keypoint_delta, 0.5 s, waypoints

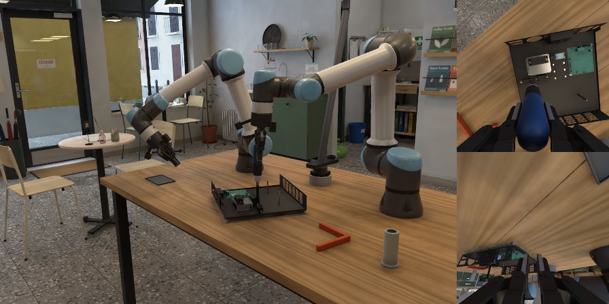R -257 432 1740, 64 76 -13, 19 0 98, 12. L 102 332 1419, -8 100 0, -3 0 100, 32. Camera 567, -1 22 97, 100 3 0

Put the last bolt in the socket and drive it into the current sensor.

R500500500499500501499500501 L500502500501500468499500532
